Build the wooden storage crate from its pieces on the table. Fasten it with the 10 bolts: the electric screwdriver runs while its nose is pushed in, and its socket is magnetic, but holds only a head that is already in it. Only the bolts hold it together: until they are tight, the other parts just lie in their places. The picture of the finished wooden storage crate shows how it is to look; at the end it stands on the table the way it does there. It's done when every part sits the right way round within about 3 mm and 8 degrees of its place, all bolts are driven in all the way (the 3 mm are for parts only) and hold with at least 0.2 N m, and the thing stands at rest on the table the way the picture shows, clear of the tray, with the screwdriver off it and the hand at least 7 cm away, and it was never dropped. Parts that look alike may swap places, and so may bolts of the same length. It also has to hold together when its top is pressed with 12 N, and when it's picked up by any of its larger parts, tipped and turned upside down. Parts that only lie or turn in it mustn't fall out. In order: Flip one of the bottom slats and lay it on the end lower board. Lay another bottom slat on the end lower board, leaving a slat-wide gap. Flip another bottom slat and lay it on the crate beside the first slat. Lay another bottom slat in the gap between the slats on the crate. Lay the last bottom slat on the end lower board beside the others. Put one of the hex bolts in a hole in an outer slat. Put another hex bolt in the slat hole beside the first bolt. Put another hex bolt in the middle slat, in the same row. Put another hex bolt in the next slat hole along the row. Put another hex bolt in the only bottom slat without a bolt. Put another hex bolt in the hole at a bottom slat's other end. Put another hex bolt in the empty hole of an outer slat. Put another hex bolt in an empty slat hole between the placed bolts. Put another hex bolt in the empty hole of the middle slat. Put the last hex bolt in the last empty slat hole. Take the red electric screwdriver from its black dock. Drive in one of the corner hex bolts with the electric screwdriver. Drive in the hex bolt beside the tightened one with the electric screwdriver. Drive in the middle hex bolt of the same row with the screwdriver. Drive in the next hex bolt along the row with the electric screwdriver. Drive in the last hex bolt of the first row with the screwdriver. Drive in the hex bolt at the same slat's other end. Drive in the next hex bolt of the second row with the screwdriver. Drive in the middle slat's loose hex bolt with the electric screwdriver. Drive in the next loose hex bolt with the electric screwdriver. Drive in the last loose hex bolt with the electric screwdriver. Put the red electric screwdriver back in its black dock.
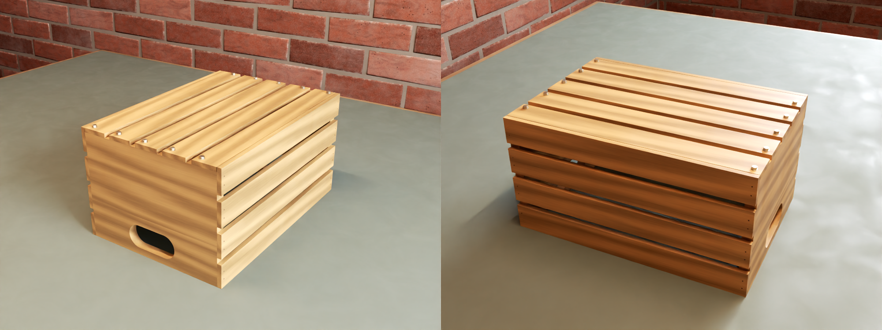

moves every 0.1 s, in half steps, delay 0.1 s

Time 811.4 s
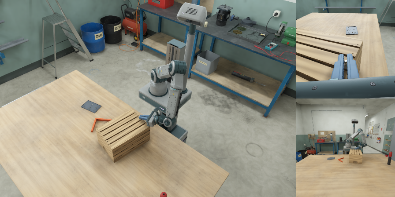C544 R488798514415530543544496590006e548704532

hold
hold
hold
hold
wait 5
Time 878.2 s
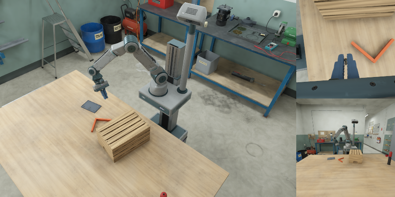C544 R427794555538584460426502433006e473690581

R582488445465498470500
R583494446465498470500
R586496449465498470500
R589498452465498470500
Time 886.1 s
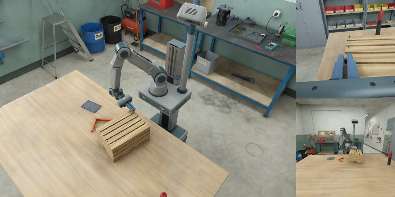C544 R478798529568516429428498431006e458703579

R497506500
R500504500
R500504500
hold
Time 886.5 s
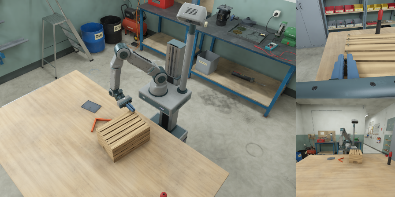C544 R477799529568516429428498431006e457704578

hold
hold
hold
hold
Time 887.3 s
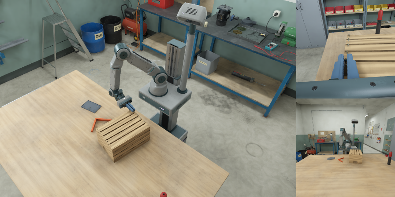C544 R477799529568516429428498431006e457704578

hold
hold
hold
hold
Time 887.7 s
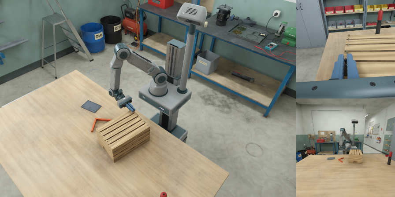C544 R477799529568516429428498431006e457704578

hold
hold
hold
hold
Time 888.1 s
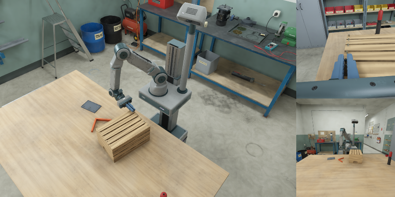C544 R477799529568516429428498431006e457704578

hold
hold
hold
hold
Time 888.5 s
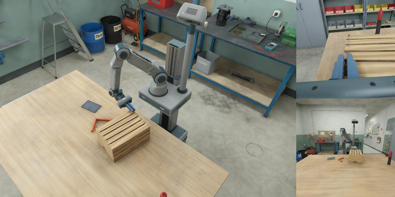C544 R477799529568516429428498431006e457704578

hold
hold
hold
hold
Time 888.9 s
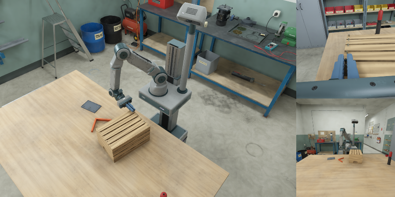C544 R477799529568516429428498431006e457704578

hold
hold
hold
hold
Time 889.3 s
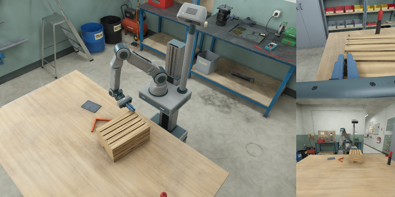C544 R477799529568516429428498431006e457704578

hold
hold
hold
hold
hold
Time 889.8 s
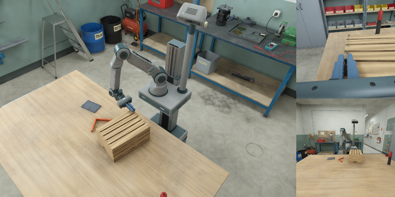C544 R477799529568516429428498431006e457704578

hold
hold
hold
hold
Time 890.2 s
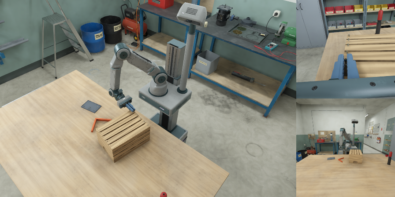C544 R477799529568516429428498431006e457704578

hold
hold
hold
hold
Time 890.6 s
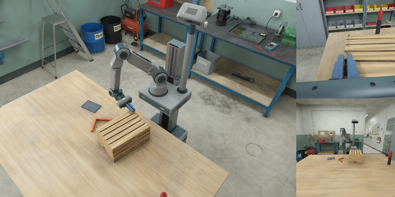C544 R477799529568516429428498431006e457704578

hold
hold
hold
hold
hold
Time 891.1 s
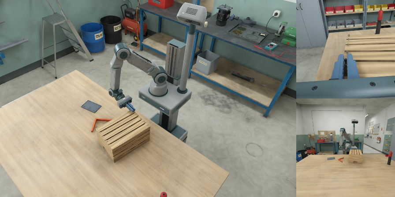C544 R477799529568516429428498431006e457704578

hold
hold
hold
hold
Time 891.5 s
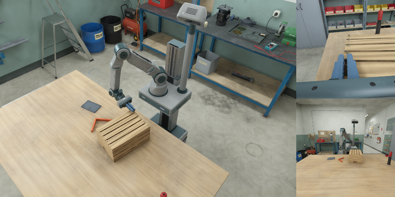C544 R477799529568516429428498431006e457704578

hold
hold
hold
hold
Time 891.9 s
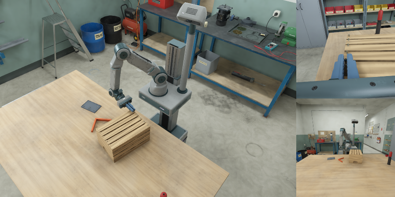C544 R477799529568516429428498431006e457704578

hold
hold
hold
hold
hold
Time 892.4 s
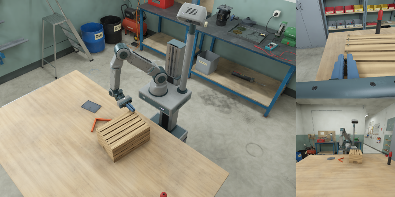C544 R477799529568516429428498431006e457704578

hold
hold
hold
hold
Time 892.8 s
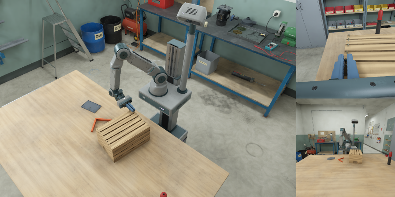C544 R477799529568516429428498431006e457704578

hold
hold
hold
hold
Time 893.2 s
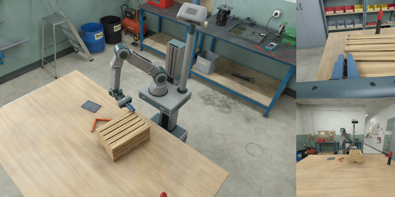C544 R477799529568516429428498431006e457704578

hold
hold
R501500499
R503498500
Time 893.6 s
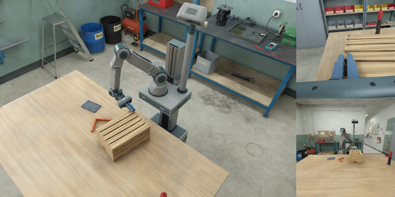C544 R477799529568516429428498431006e457704578

R503500500
R500504500
R499506499
R501506499
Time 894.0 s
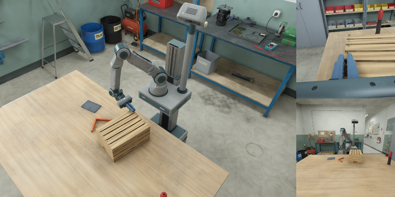C544 R477799529568516429428498431006e457704578

hold
hold
R500500500
hold
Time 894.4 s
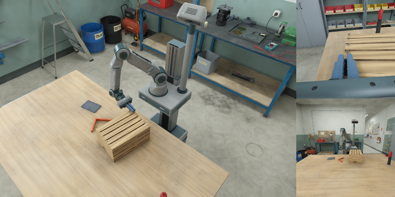C544 R477800529568516429428498431006e457705578

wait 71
R500502500
hold
R499500499500500500514
R500500500499500501507
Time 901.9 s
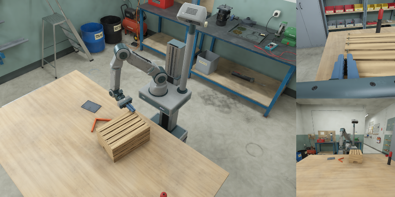C544 R477800529568516429428498431014e456705578

R500500500
hold
hold
hold
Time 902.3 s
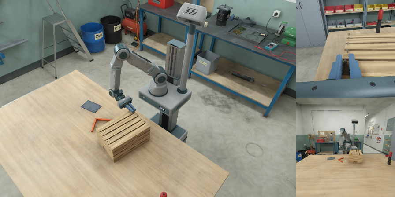C544 R477800529568516429428497431013e456705578

hold
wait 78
R496492504
R488480510
R468472519506500505500
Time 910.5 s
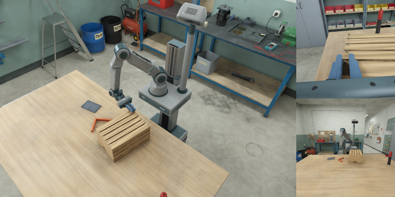C544 R476798530568516429428497431013e457704579

R441474525513500515500
R416480528521500522500
R398484533525498529500
R394486537529498533500
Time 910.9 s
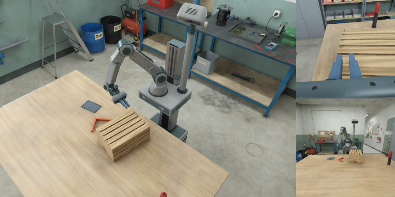C544 R458794537564538433429495430013e464697582

R394486540529498536500
R400492543531498534500
R400498546531498534500
R403502548531496534500
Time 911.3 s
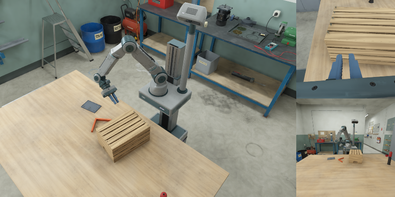C544 R440792544554562443431494428013e469692583

R407504553531496534500
R408512554531496534500
R408522557532496536500
R408536557532496533500
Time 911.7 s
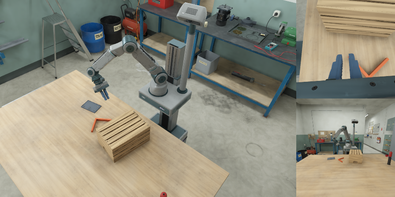C544 R421794555538584460435494424013e469693581

R410552552532496533500
R412570550529496530500
R421582544526496527500
R426592541526496525500
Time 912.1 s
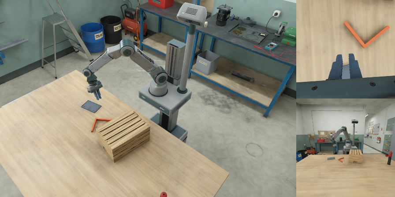C544 R403806565520596479438496422013e463699577

R431596539525496523500
R438594537521496522500
R442588533519496521500
R453580527518498516500
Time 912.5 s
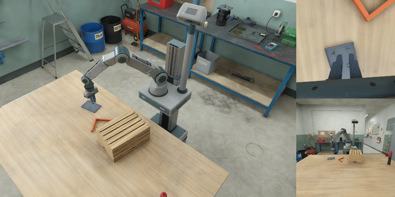C544 R389826573504600496441499419013e454710572

R467568515513498512500
R483558509
R493550504503500503500
R499542501
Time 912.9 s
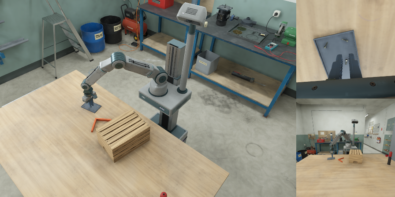C544 R385837575500600500441501419013e449718569

R500528497
R501516499
R501510501
R501508501
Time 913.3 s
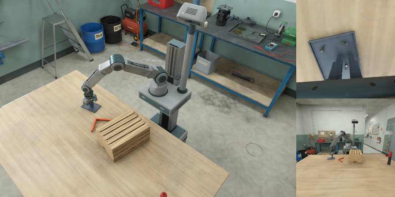C544 R385841575500600500441500419013e448720569

hold
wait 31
R497500500
R496502502
R492504506
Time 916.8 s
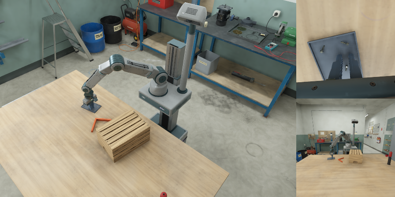C544 R385841575500600500441500419013e447721569

R490502507
R489500509
R490498507
R492500506
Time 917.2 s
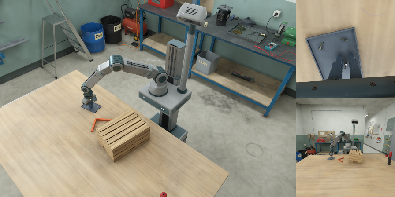C544 R383842576500600500441500419013e446722570

hold
hold
hold
hold
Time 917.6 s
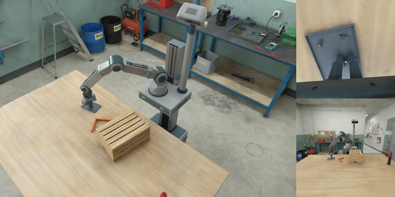C544 R382842577500600500441500419013e446723570

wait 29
R500502500
R500504500
hold
hold
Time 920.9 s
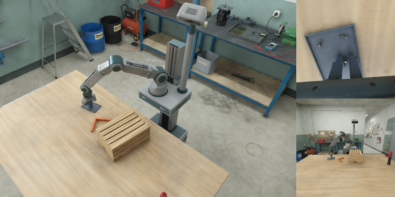C544 R382842577500600500441500419013e446723570

R500502500500500500487
hold
hold
hold
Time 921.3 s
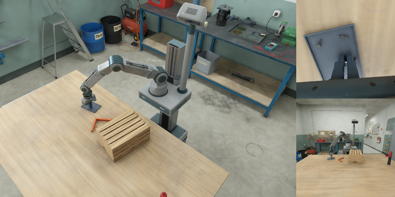C544 R382842576500600500441500419005e446723570

hold
hold
R501502501500500500500
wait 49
R500494500
R500478500
R501460496499500499500
R507442487496500496500
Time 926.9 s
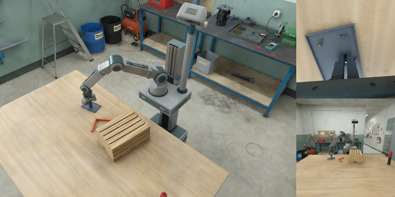C544 R382839576500600500441500419005e447720570

R513432471491498492500
R521420454485498486500
R528412441484498482500
R530406435481498479500
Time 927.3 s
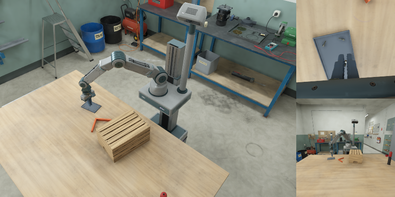C544 R385825570507600493442498419005e452712572

R532406431481498479500
R530408430479498478500
R530414424478498477500
R533422415474496475500
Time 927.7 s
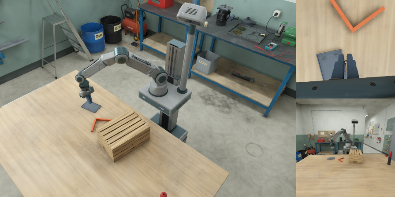C544 R392806556521596481442496418005e456707573

R538434407471496473500
R542450397468498470500e490514493
R545468391466498469500
R546482390466496469500
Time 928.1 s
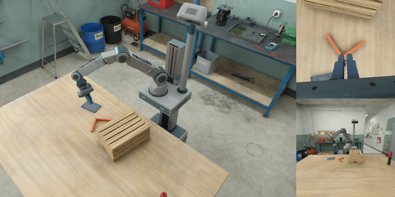C544 R399794537539585463443491419005e455708572

R546488392466498469500
R543492392465498467500
R540494393465498467500
R539498394466498469500
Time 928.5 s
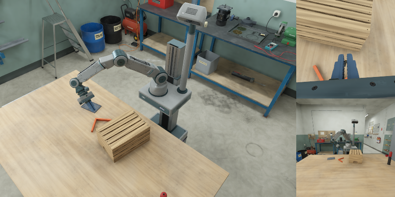C544 R409791515556564447442485420005e450716570

R542498397465500470500
R542498394465500470500
R539498397465500470500
R537502405469500474500
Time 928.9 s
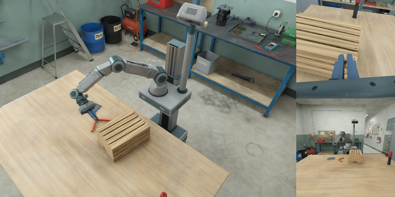C544 R417790494568537436439479423005e445728566

R532508425477500478500
R527518451485500486500
R519526471491500492500
R514526483
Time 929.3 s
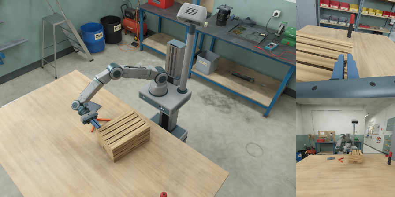C544 R423793480572517433436477426005e443736562

R510522490
R504514496
hold
hold
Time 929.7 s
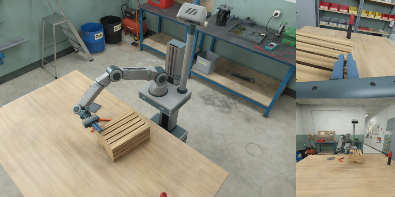C544 R425796479572516432436476427005e442738561

hold
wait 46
R500502500
R500506500
R499508501
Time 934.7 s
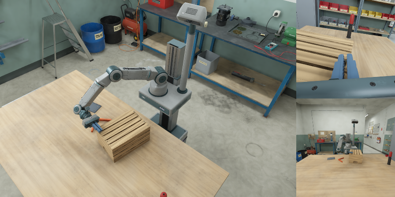C544 R425797479572516432436477427005e442739561

R499506501
R499504501
R500504500
hold
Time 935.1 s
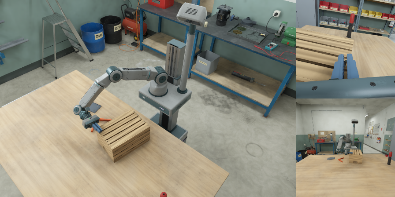C544 R424798479572516432436477427005e442739561

hold
hold
hold
hold
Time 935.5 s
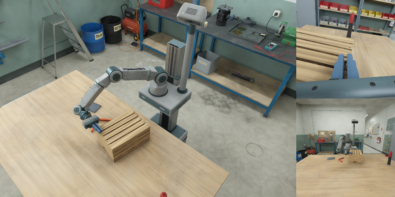C544 R424798479572516432436477427005e442739561

hold
hold
hold
hold
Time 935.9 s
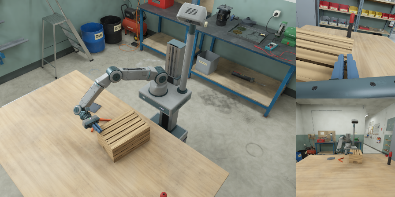C544 R424798479572516432436477427005e442739561

hold
hold
hold
hold
